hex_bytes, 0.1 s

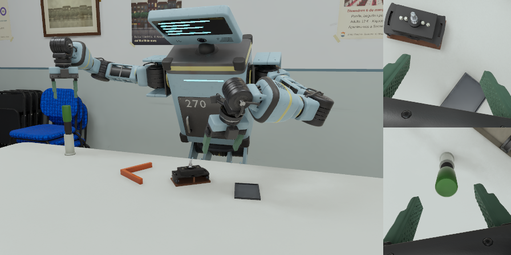R -543 134 1335, 0 100 0, 89 0 46, 70. L 92 261 948, -16 86 48, 95 0 31, 94. Base. Camera 397, 0 20 98, 100 0 0

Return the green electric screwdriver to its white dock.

8008008008008008005CE77A8CC8348046747FA249800800800
